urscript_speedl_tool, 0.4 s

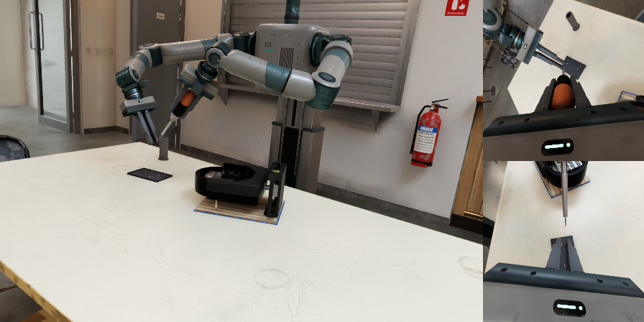R -309 331 1436, 46 84 -29, -69 13 -71, 12. L -204 200 1349, -51 77 38, 86 46 22, 35. Base. Camera 475, 2 26 97, 100 -8 0

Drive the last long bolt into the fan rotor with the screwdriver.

speedl(in_tool([-0.035, -0.004, 0.116, -0.03, -0.87, 0.69]), a=5) # right
rq_move(231) # right
speedl(in_tool([-0.100, 0.104, -0.129, -0.22, -0.43, -0.95]), a=5) # left
rq_move(204) # left
set_base([0.000, 0.000, 0.000])
